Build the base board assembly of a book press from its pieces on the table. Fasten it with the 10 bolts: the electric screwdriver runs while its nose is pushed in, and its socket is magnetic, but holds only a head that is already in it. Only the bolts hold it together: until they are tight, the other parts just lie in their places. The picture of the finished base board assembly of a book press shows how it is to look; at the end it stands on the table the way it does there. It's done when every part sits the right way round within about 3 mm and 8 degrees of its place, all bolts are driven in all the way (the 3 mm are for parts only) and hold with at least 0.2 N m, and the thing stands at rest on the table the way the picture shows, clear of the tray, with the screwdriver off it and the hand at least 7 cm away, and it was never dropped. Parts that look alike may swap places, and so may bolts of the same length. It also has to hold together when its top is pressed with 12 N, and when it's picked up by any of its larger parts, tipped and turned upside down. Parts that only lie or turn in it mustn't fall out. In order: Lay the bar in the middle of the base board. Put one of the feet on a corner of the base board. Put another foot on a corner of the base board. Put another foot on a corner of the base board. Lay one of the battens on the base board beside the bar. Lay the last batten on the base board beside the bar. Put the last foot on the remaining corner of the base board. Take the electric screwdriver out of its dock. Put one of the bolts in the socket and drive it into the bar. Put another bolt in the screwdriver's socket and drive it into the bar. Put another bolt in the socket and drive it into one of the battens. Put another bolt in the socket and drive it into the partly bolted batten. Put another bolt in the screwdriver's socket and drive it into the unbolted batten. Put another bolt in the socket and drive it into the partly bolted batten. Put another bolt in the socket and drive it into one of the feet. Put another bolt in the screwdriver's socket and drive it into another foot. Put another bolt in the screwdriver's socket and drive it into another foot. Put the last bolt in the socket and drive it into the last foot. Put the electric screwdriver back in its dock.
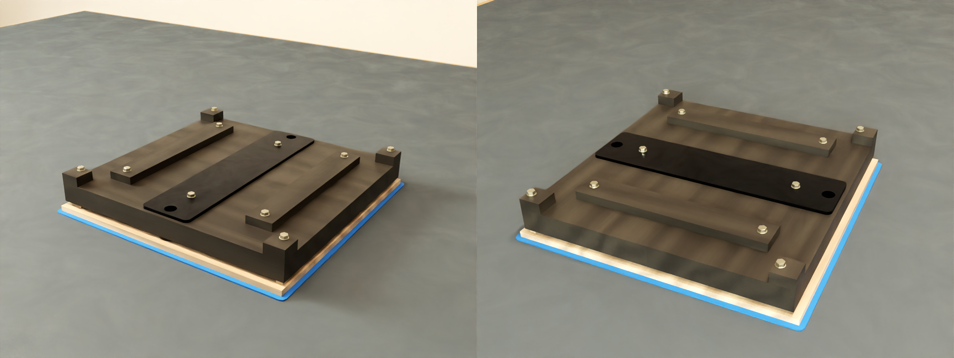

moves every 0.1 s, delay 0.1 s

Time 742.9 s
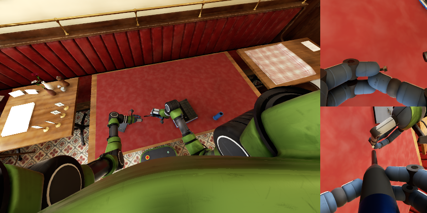C564 R490703327424563514441423523019t500483627i512520631m488516630e561656245 L458730331550576541584469456000t500503628i512498630m488497630e443655243

R487512503489509502500 L500499501
R490508503492507502500
R495504501
hold
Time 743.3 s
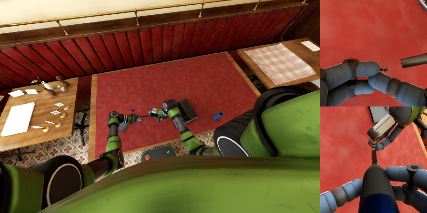C564 R486706328423563514445425537019t500483627i512520631m488516630e559656249 L458730331550576541584469456000t500503628i512498630m488497630e443655243

L501499499
hold
hold
hold
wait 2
